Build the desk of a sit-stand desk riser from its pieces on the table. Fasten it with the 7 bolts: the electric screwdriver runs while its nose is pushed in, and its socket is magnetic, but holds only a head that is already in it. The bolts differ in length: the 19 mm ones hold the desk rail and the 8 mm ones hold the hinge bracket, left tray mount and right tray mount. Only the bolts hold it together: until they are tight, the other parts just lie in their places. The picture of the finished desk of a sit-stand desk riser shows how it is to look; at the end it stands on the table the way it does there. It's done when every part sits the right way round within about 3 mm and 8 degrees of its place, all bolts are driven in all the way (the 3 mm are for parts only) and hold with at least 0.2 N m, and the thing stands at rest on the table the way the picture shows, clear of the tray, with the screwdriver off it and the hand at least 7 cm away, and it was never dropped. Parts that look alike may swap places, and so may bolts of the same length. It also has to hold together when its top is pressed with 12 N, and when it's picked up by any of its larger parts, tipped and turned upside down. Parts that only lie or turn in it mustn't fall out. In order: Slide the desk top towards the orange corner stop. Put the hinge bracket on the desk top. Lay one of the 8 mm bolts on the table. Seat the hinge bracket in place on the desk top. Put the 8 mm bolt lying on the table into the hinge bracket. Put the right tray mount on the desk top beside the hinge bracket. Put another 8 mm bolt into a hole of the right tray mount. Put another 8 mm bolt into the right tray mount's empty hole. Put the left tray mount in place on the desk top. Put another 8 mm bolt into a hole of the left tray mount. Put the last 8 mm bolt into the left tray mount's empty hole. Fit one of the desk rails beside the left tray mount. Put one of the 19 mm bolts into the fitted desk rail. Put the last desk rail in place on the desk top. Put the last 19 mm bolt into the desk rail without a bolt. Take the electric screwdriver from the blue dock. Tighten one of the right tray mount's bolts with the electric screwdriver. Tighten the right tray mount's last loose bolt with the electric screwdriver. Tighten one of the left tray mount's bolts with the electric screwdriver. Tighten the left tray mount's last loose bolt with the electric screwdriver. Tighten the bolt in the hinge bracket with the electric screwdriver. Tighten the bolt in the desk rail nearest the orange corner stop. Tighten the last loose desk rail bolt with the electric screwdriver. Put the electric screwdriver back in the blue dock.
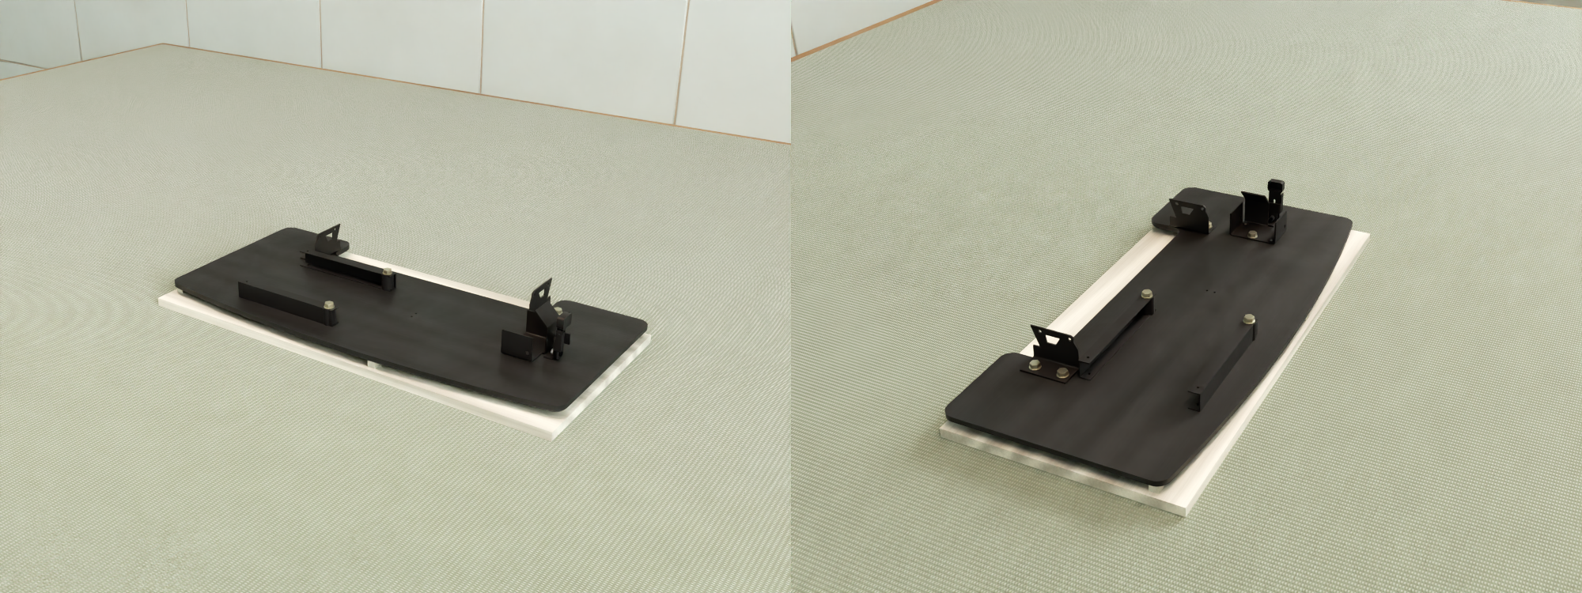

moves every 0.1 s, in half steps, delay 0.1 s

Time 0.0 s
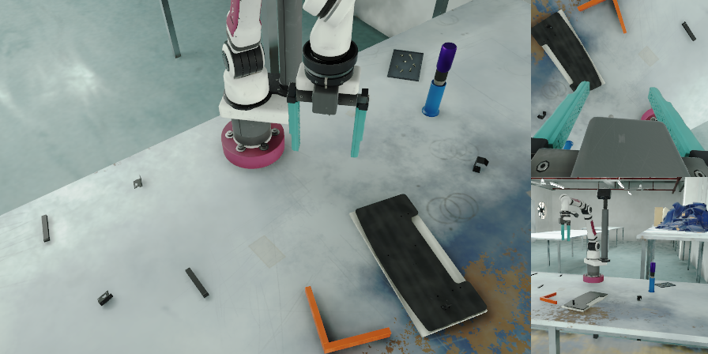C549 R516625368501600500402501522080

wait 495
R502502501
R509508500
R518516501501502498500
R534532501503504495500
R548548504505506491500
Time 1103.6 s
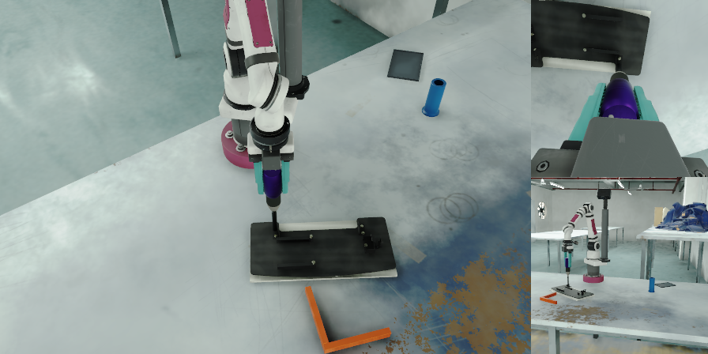C549 R494673388498600500400498499037

R500506500
hold
hold
hold
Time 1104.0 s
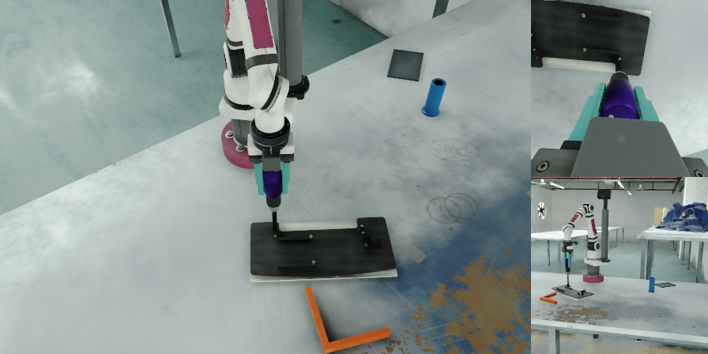C549 R494673388498600501400498499037

hold
hold
hold
hold
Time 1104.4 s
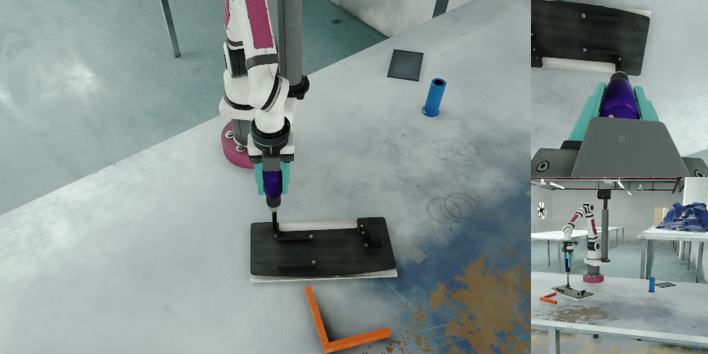C549 R494674388498600500400498499037

hold
hold
R499506502
hold
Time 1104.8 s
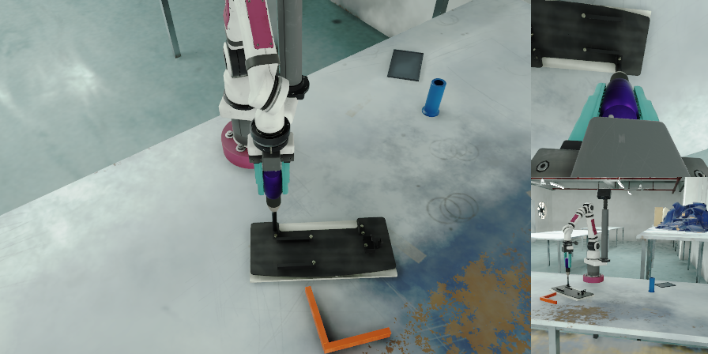C549 R494674388498600500400498499037

hold
hold
hold
hold
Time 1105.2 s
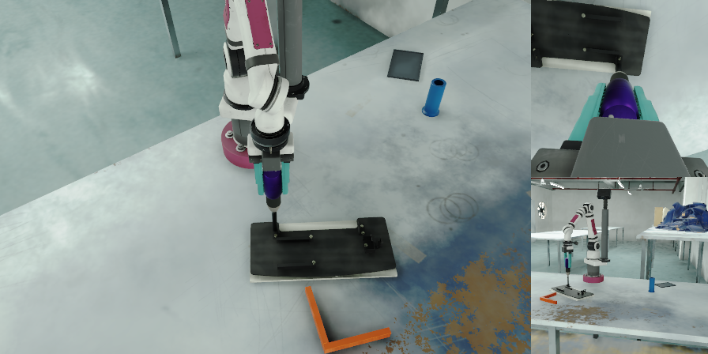C549 R494674388498600500400498499037

hold
hold
hold
hold
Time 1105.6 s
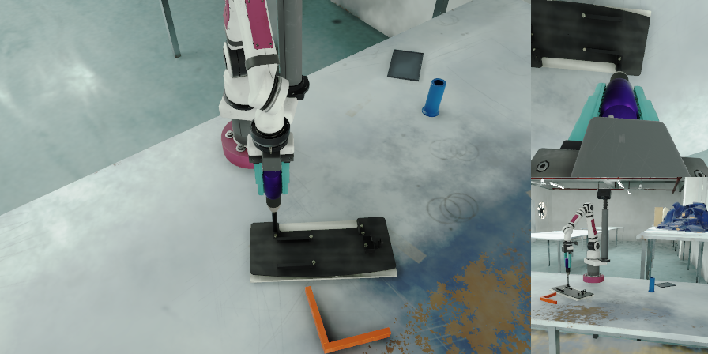C549 R494674388498600500400498499037

hold
hold
hold
hold
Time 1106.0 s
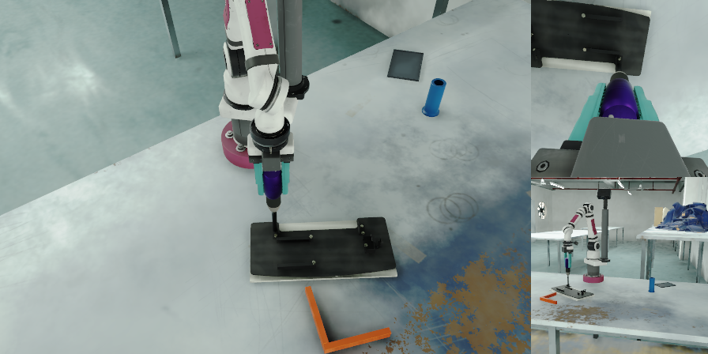C549 R494674388498600500400498499037

hold
hold
hold
hold
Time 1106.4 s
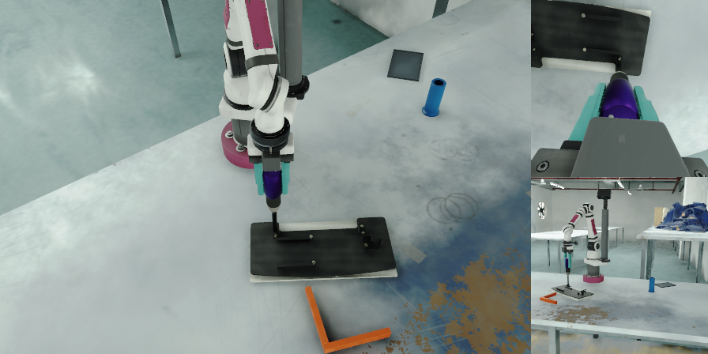C549 R494674388498600500400498499037

hold
hold
hold
hold
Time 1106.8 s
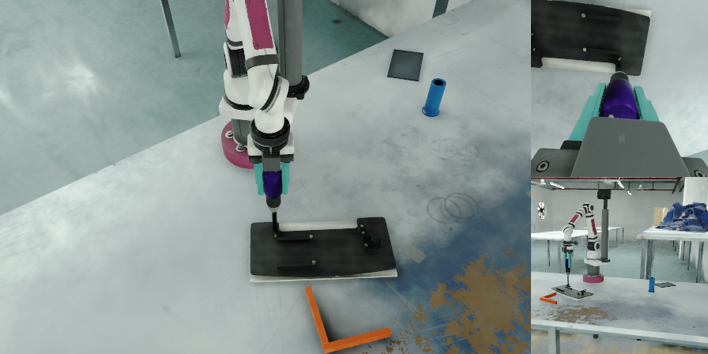C549 R494674388498600500400498499037

hold
hold
hold
hold
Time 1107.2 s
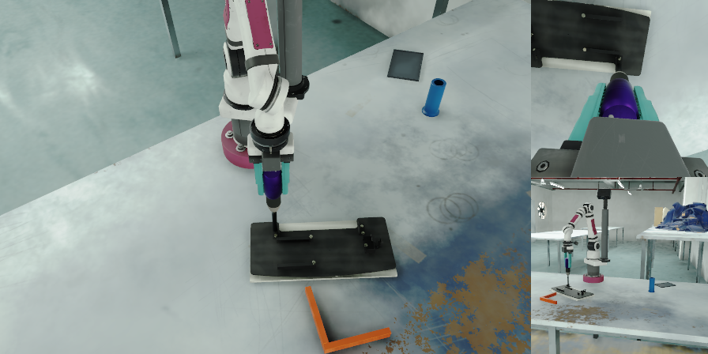C549 R494674388498600500400498499037

hold
hold
hold
hold
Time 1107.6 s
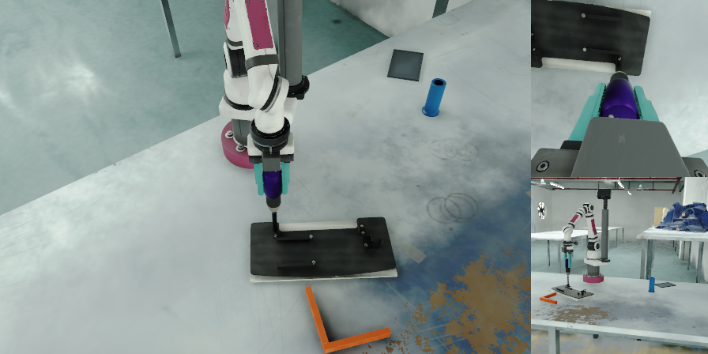C549 R494674388498600500400498499037

hold
hold
hold
hold
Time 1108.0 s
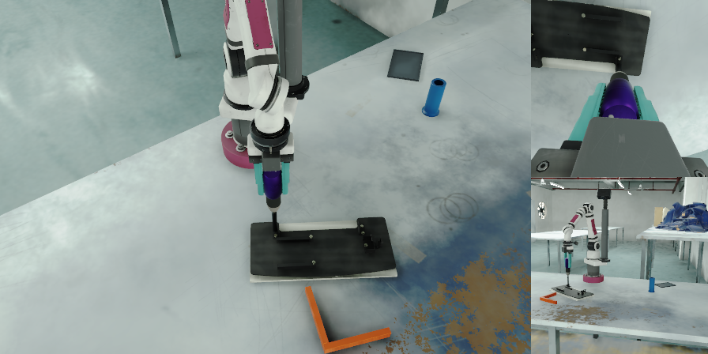C549 R494674388498600500400498499037

hold
hold
hold
hold
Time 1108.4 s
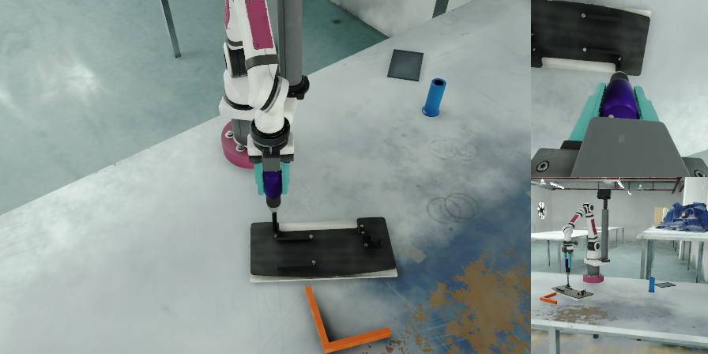C549 R494674388498600500400498499037

hold
hold
hold
hold
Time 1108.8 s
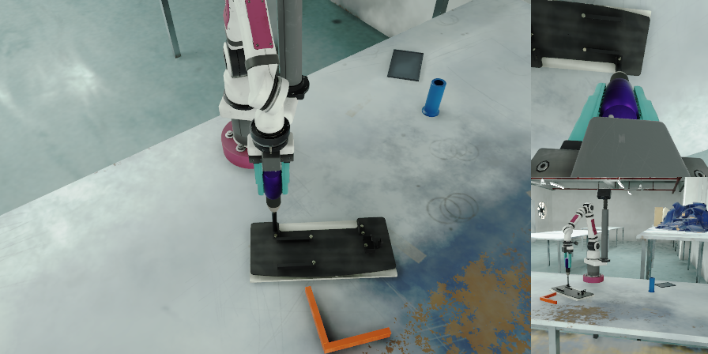C549 R494674388498600500400498499037

hold
hold
hold
hold
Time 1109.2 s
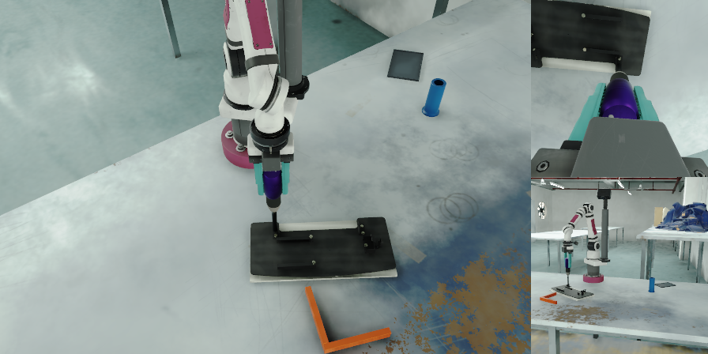C549 R494674388498600500400498499037

hold
hold
hold
hold
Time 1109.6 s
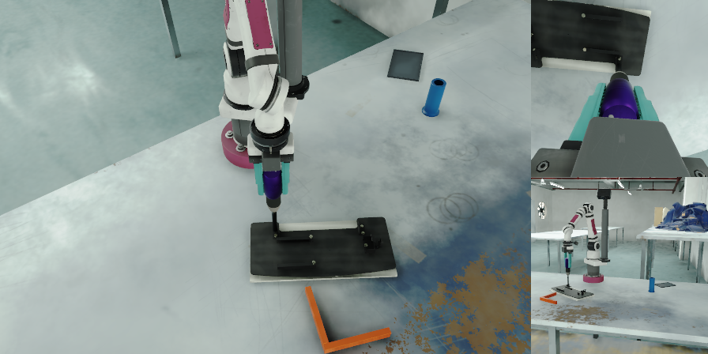C549 R494674388498600500400498499037

hold
hold
hold
hold
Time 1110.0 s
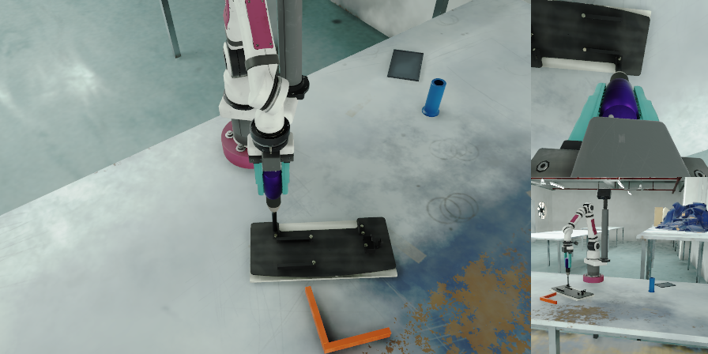C549 R494674388498600500400498499037

hold
hold
hold
hold
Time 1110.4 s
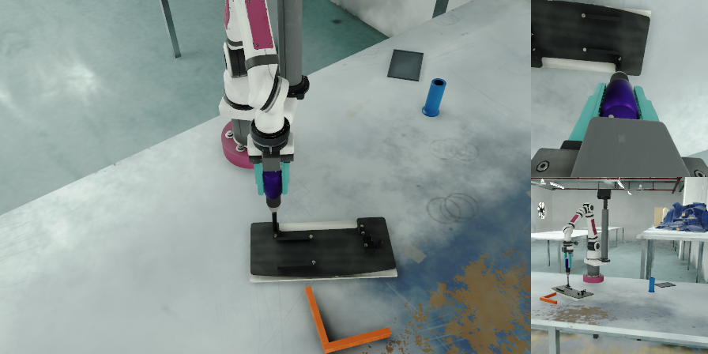C549 R494674388498600500400498499037

hold
hold
hold
hold
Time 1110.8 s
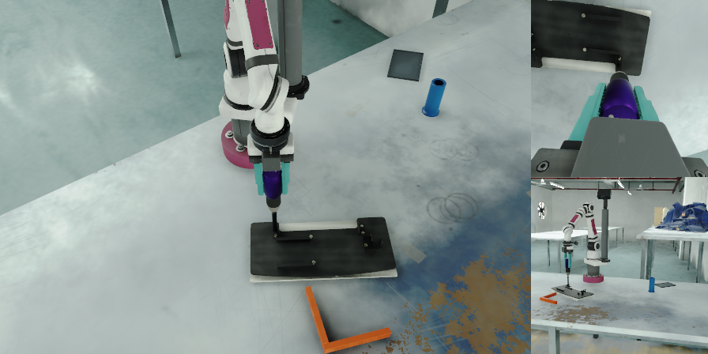C549 R494674388498600500400498499037

hold
hold
hold
hold
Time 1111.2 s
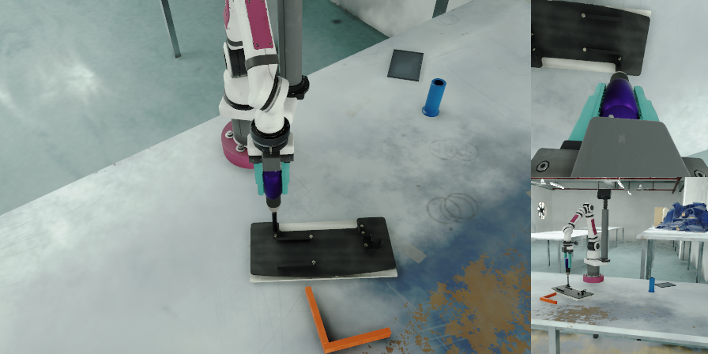C549 R494674388498600500400498499037

hold
hold
hold
hold
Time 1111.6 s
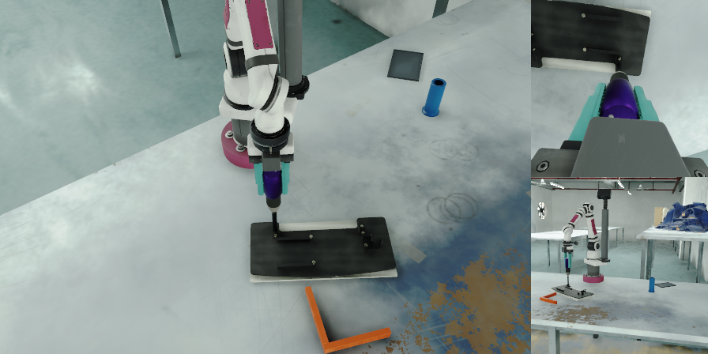C549 R494674388498600500400498499037

R498502499
R498500499
R496500500501500498500
R493500501499500497500
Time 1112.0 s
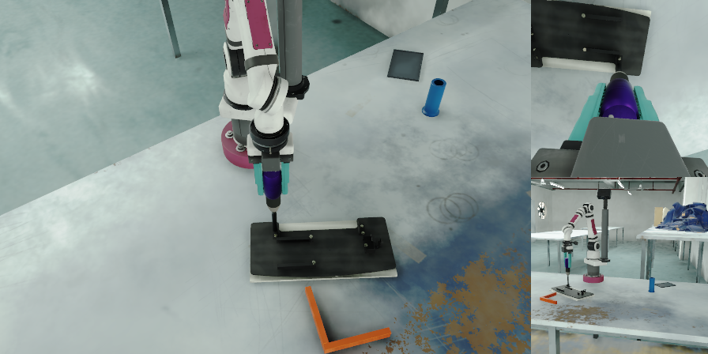C549 R494674388499600501400499499037

R490502501498500495500
R487502499499500493500
R484500500500500491500
R484500500500500491500
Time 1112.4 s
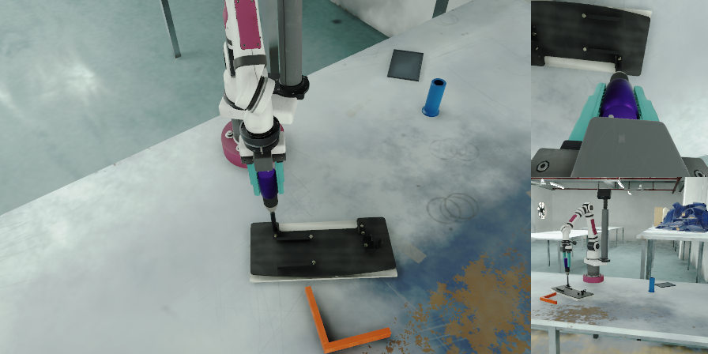C549 R491674388506600501400506499037

R486500501499500490500
R487500499500502491500
R485500498500500491500
R482502499500500488500
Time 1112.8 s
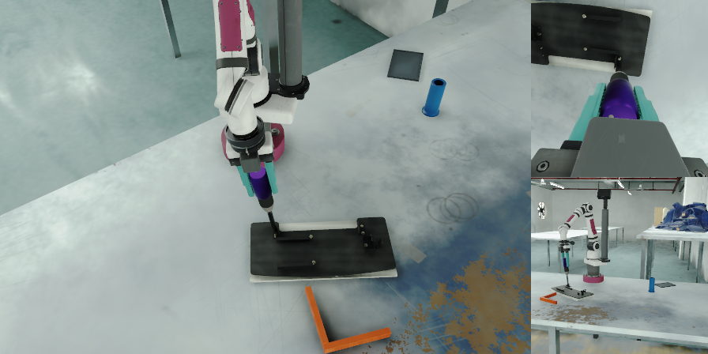C549 R488674388514599501401514499037

R482502499499500490500
R485502498500500491500
R485502498500500491500
R484502500499500490500
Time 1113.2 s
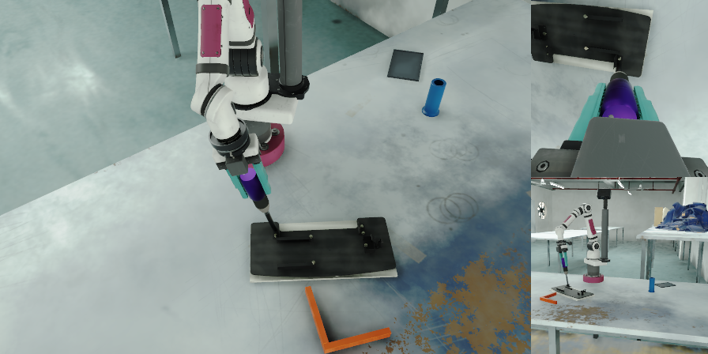C549 R485674387522598501402522499037

R484502500499500490500
R486504501499500493500
R487504499499502493500
R485504498500500491500
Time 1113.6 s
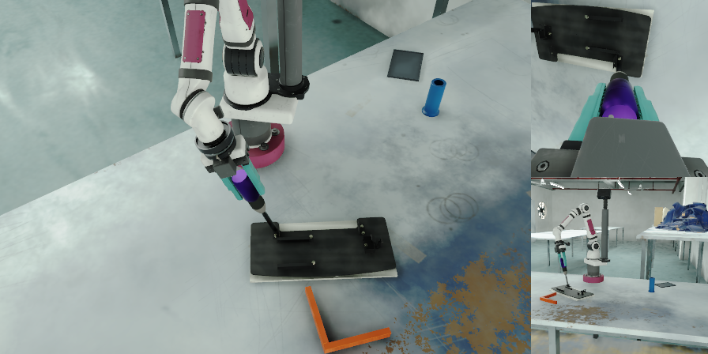C549 R483675388530595501405530499037

R485504498500500491500
R487502499499500493500
R491502500
R494500499498500499500
